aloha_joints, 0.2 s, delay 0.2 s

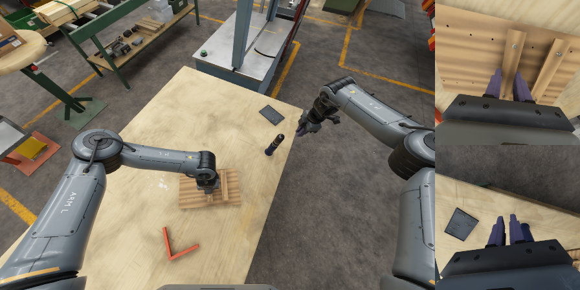R joints 92 37 -118 53 -69 17 20, 606 -422 143, 1 -1 -100, -100 1 -1, 14. L joints 80 14 -115 104 -66 -16 3, 350 42 37, 0 0 -100, 7 -100 0, 28. Torso joints 433. Base. Head 0 64. Camera 222 0 785, 44 0 -90, 0 -100 0
[1.388, 0.244, -2.005, 1.809, -1.146, -0.276, 0.046, 0.29, 1.612, 0.649, -2.059, 0.931, -1.203, 0.291, 0.343, 0.15, 0.433, 0.000, 0.000, 0.000, 0.002, 1.118]

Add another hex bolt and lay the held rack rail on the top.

[1.390, 0.249, -2.005, 1.808, -1.144, -0.274, 0.038, 0.00, 1.612, 0.648, -2.059, 0.930, -1.203, 0.291, 0.343, 0.15, 0.433, 0.000, 0.000, 0.000, 0.004, 1.118]
